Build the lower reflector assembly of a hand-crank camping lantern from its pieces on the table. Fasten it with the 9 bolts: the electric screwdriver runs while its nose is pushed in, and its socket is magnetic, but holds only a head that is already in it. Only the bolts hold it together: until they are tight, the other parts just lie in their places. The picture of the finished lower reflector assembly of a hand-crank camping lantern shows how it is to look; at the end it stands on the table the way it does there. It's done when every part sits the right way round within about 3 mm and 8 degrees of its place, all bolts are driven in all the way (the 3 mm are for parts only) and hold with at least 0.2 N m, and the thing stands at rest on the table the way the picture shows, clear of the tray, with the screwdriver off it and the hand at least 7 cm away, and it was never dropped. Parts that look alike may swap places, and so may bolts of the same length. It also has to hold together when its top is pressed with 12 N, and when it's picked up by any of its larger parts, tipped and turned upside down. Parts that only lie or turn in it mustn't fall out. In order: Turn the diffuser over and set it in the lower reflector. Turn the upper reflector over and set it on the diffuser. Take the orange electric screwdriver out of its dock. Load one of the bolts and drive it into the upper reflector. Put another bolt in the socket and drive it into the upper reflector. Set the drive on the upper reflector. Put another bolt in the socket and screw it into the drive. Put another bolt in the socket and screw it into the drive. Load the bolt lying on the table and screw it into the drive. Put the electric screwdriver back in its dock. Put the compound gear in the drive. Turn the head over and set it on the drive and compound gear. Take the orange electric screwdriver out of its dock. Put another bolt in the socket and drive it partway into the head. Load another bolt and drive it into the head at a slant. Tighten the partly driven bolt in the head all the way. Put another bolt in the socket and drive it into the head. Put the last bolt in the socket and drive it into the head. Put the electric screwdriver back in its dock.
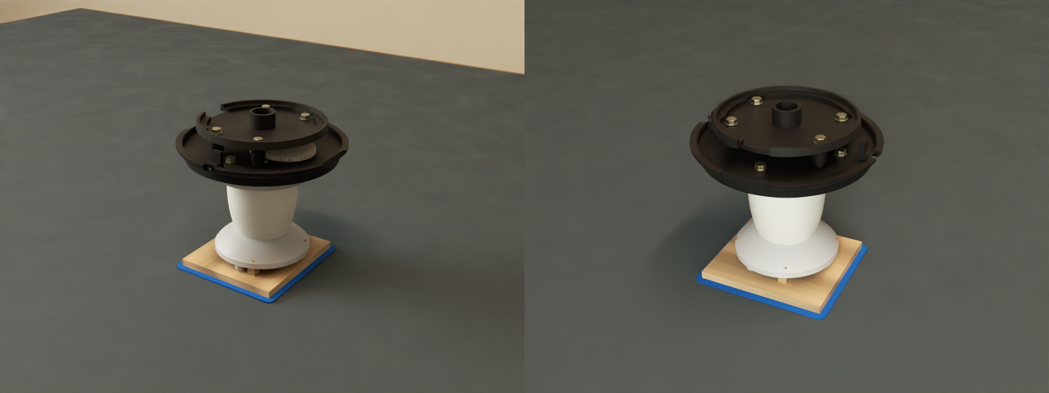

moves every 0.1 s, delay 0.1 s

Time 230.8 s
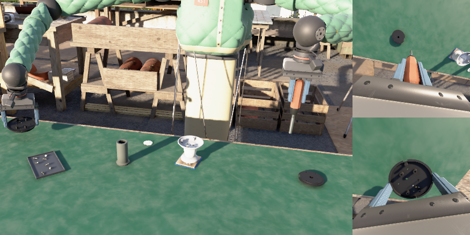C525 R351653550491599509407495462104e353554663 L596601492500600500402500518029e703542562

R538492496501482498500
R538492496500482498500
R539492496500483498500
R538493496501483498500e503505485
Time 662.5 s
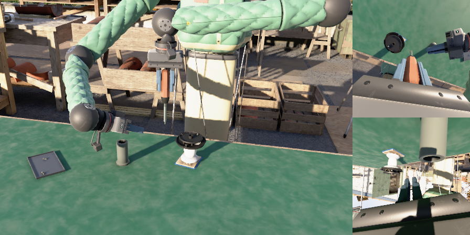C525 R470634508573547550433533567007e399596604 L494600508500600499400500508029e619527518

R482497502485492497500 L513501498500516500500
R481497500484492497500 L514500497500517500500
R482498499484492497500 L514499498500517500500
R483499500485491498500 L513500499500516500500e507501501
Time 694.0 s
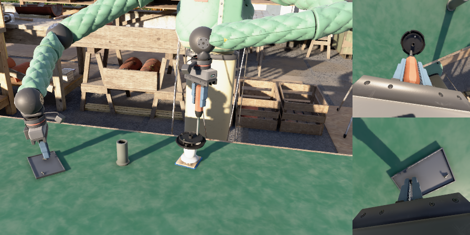C525 R387662505513599503526499404007e373579628 L521614513499600499437500577029e646532524

L500499500
L499498500
L499497501
L500497503
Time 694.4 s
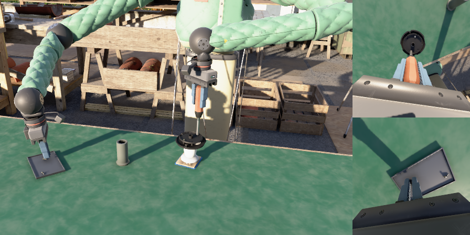C525 R387663505513599503526499404007e373579628 L521615513500600499436500577029e645532524

L501497503
L502497502
L502497501
L502498500
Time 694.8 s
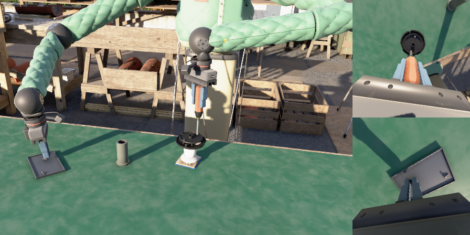C525 R387662505513599503526499404007e373579628 L521615513499600499436501577029e646532524

L501497500
L500497501
hold
L500497502
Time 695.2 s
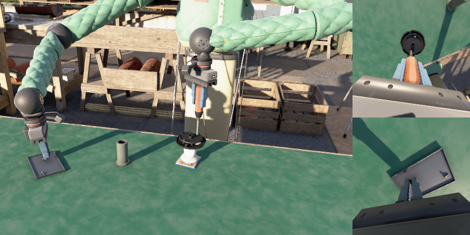C525 R387663505513599503526499404007e373579628 L521615513500600499436500577029e645532524

L501497502
hold
L502497501
hold
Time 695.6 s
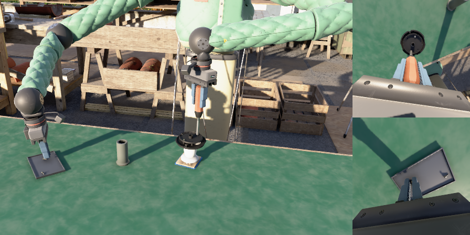C525 R387663505513599503526499404007e373579628 L521615513499600499436501577029e646532524

hold
hold
hold
hold
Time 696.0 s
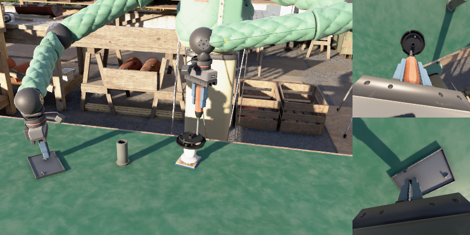C525 R387662505513599503526499404007e373579628 L521615513499600499436500577029e646532524

L501499501
L501501501
L502502501
L502503501
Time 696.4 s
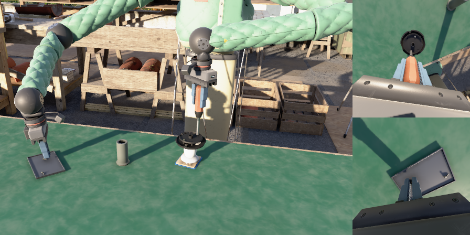C525 R387662505513599503526499404007e373579628 L521615513499600499437501577029e646532524

L502504501
hold
hold
hold
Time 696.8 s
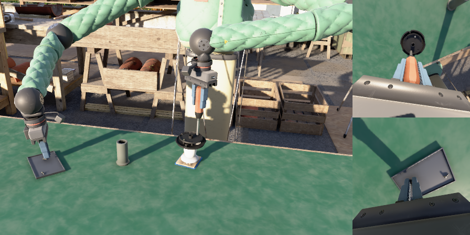C525 R387663505513599503526499404007e373580628 L521615513499600499436500577029e646533524

hold
L502503502
hold
hold
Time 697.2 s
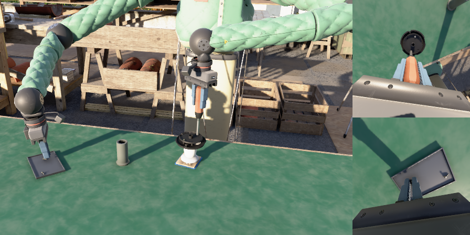C525 R387663505513599503526499404007e373580628 L521616513499600499436500577029e646533524

hold
hold
hold
hold
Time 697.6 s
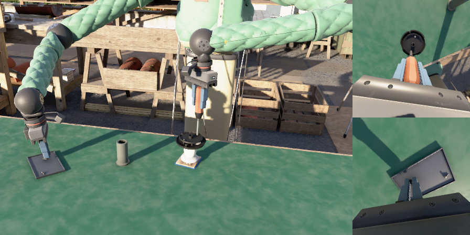C525 R387663505513599503526499404007e373580628 L521616513499600499436500577029e646533524

hold
L501503501
hold
hold
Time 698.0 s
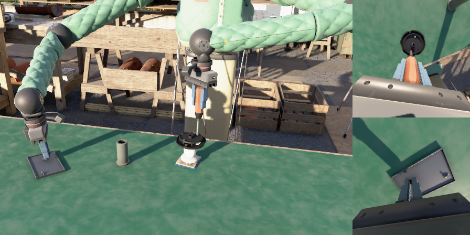C525 R387662505513599503526499404007e373580628 L521616513499600499436500577029e645533524

hold
hold
hold
hold
